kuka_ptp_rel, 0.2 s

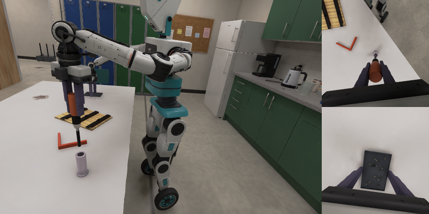R joints 76 60 -108 57 -78 61 14, 475 -545 23, 0 0 -100, -32 -95 0, 96. L joints 88 48 -68 65 80 -107 59, 555 401 297, -1 -1 -100, -69 72 0, 35. Torso joints 408. Base. Camera 504 1009 578, -39 -83 -40, -92 38 11

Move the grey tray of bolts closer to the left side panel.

R: PTP_REL {A1 3.53, A2 1.87, A3 0.52, A4 2.51, A5 -1.47, A6 3.85, A7 0.96}
R: GRIP(89.6)
L: PTP_REL {A1 0.04, A2 -0.17, A3 -0.05, A4 -0.12, A5 -0.05, A6 -0.02, A7 0.04}
L: GRIP(25.2)
